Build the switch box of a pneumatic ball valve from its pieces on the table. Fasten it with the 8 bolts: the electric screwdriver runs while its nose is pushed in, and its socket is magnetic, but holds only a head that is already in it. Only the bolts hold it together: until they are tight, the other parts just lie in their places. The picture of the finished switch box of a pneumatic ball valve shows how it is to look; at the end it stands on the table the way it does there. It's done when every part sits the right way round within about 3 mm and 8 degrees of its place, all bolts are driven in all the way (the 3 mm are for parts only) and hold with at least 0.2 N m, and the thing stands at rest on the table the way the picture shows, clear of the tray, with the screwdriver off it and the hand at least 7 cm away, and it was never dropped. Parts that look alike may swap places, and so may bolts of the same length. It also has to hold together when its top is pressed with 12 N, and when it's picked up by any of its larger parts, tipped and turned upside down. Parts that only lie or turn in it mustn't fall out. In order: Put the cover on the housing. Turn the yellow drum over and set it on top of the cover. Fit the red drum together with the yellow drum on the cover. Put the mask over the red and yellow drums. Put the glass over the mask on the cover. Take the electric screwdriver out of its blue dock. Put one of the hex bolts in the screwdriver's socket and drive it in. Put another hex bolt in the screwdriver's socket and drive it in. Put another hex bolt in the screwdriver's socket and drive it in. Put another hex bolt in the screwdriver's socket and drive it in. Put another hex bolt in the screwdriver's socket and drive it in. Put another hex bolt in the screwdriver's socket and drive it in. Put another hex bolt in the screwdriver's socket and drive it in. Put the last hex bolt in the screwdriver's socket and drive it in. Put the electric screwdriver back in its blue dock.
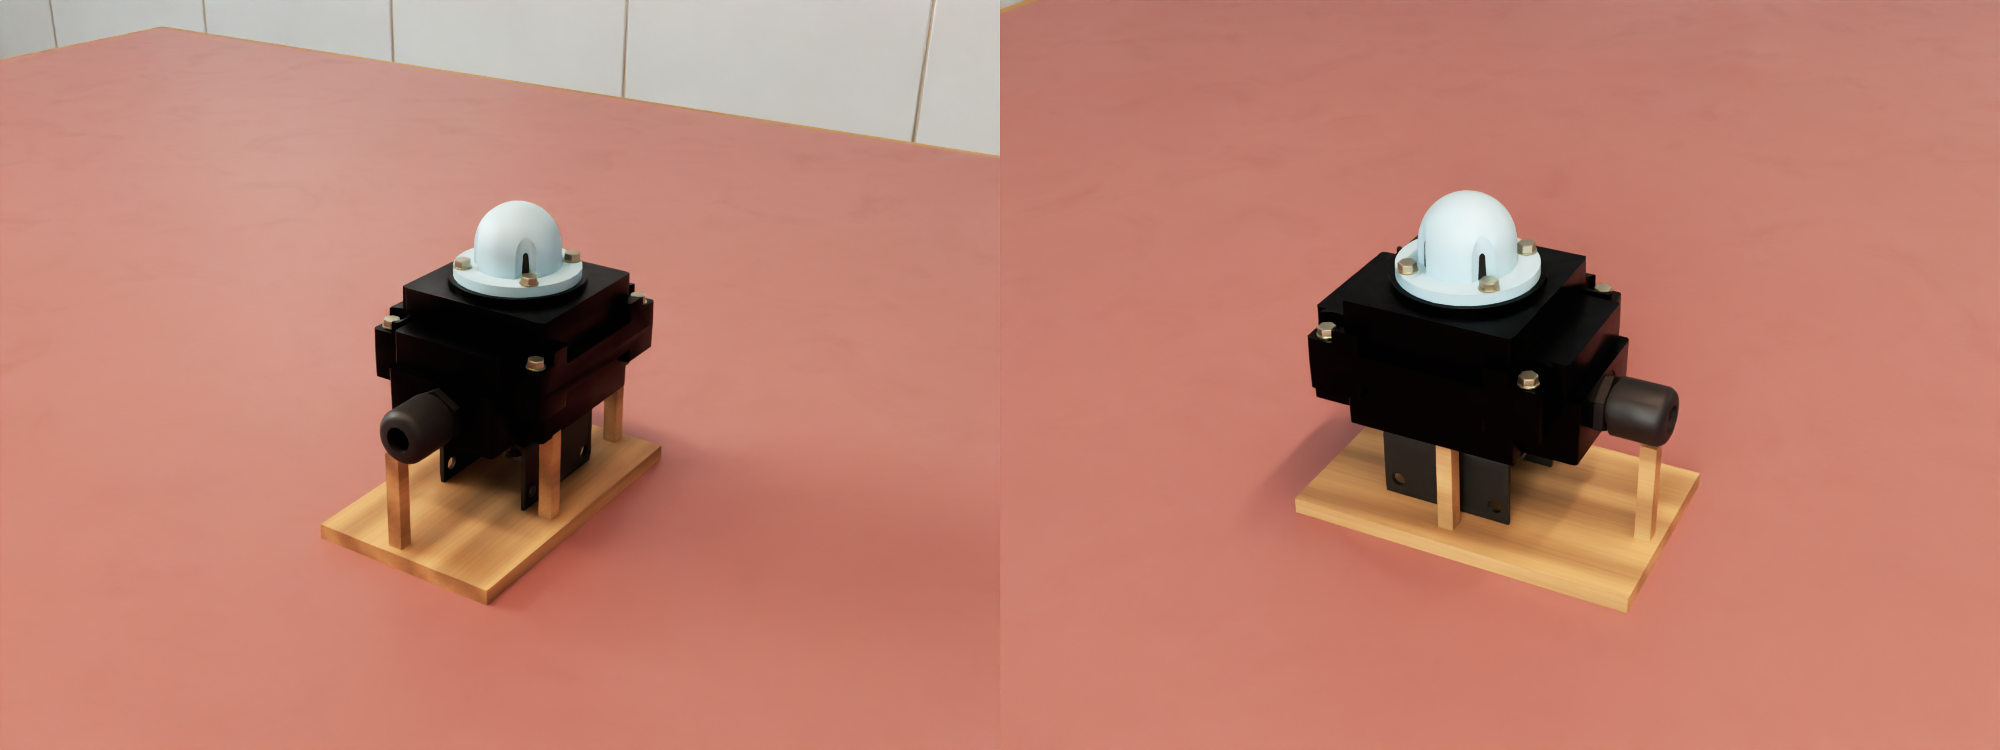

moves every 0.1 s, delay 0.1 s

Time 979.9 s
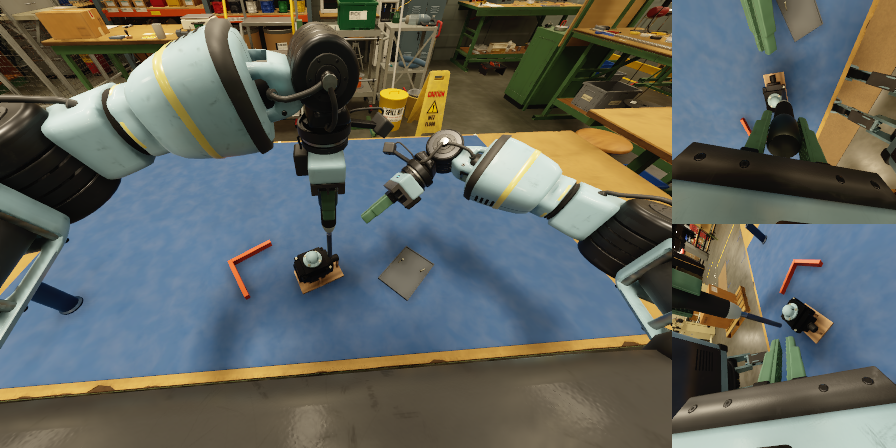C551 R516597334427559466512560579008e605562293 L495574320501600500508500400035e423534296 E496550

R517509502484520480500
R516509503485522480500
R515512502486523480500
R515512501487524481500
R514513500487524481500
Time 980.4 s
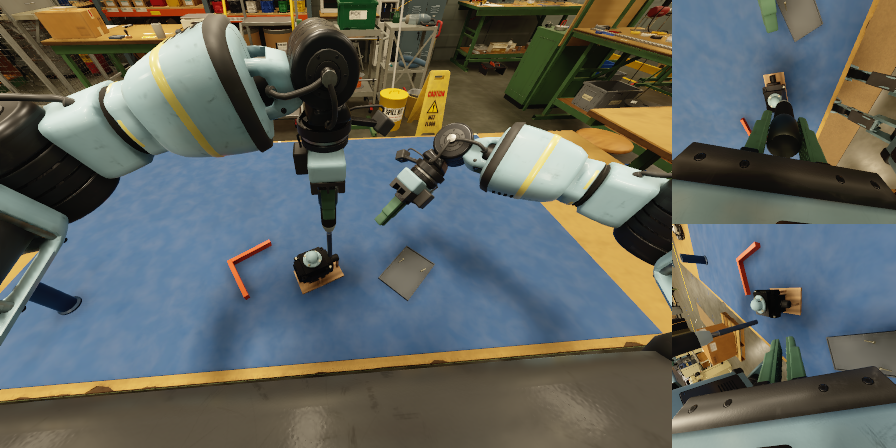C551 R525602335441575472562565544008e608552293 L495573319501600500508500400035e423534295 E496550

R513514501488525482500
R512514501490525482500
R513515500491527482500
R512515499492527483500
R512516499493528484500e499489501
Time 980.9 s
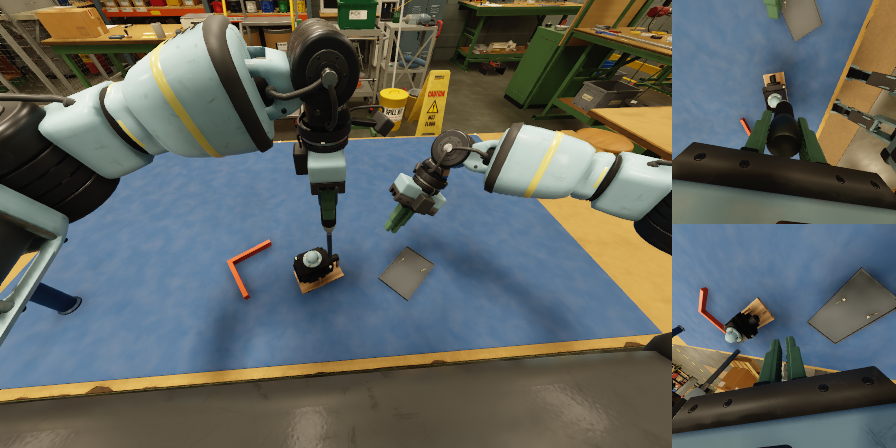C551 R532609335457588480590543495008e609547292 L495573319501600500508500400035e423534295 E496550

R511516500494529485500
R511516500495529485500
R511518499496529485500
R510518499498530486500
R510519499499531486500
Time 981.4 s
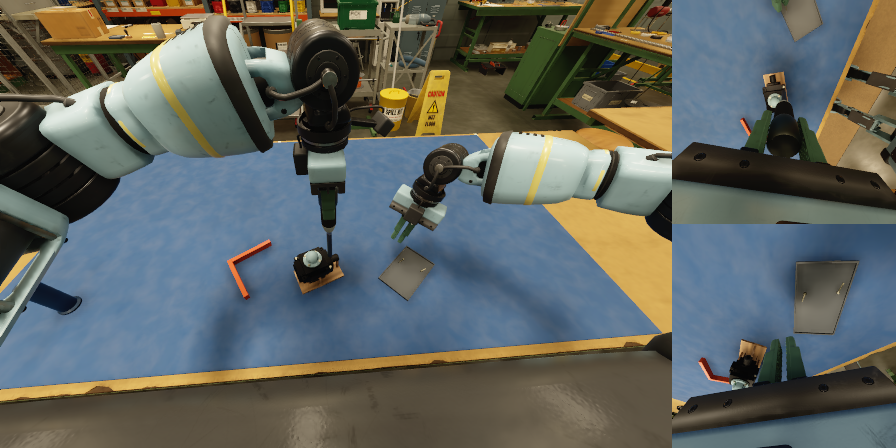C551 R539618335475596488581514444008e608542293 L495573319501600500508500400035e423534295 E496550

R510519499500531487500
R510521499501531488500e491497505
R509521499502528489500
R506520499502524491500
R504519498502517494500
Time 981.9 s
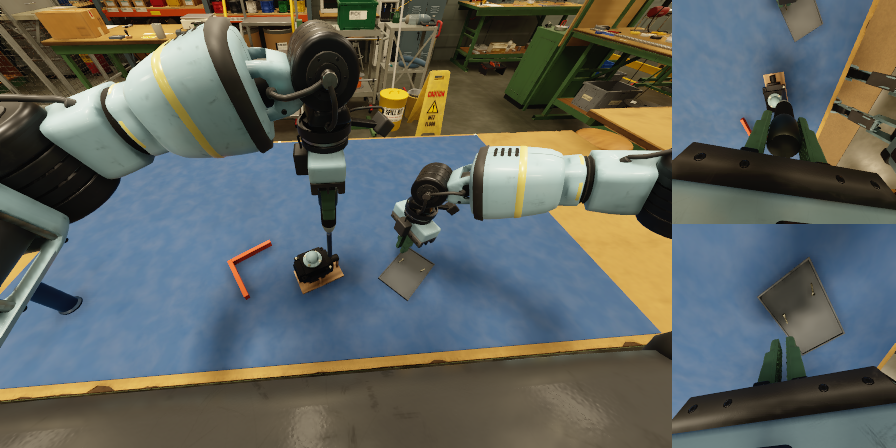C551 R544629335495600498540500408008e604541296 L495574320501600500508500400035e423534295 E496550

R502515499
R501509499
R501503500500500500500
R500500500
hold
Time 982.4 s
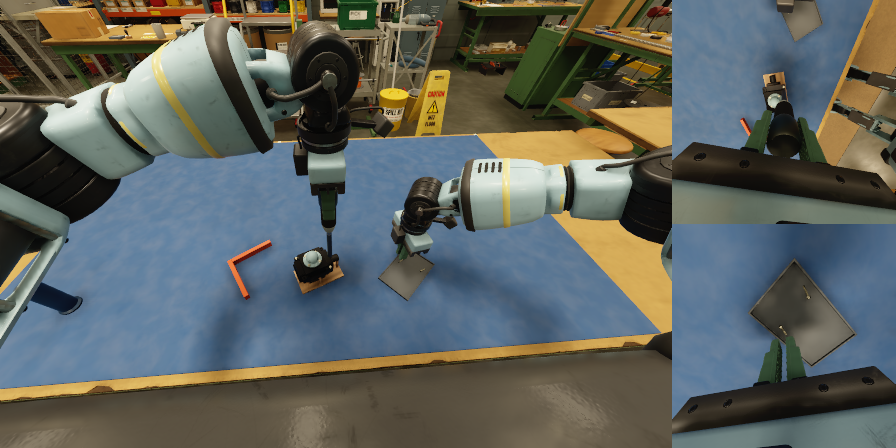C551 R545636334500600500525500403008e602544297 L495574320501600500508500400035e423534295 E496550

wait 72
R500500500500500500492
R499502500
R498506500
R498510500
R498514501
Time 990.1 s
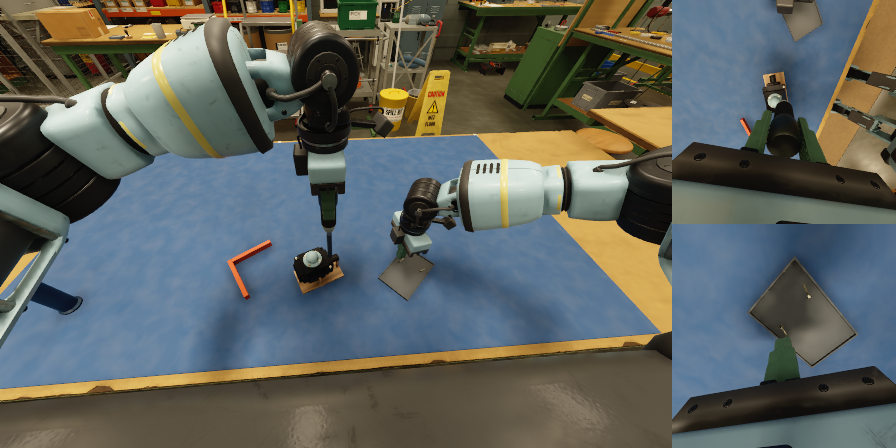C551 R545637334500600500525500403000e601545298 L495574320501600500508500400035e423534296 E496550

R499513501
R500511500
R500507500
R500504500
R501502500
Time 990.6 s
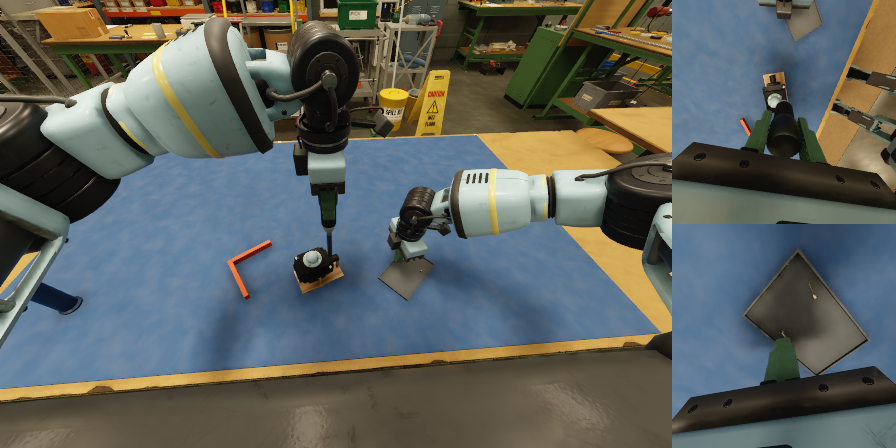C551 R544643334500600500525500403000e599548298 L495574320501600500508500400035e423534295 E496550

R502501500
R504500501
R506500501
R509500502
R510500502
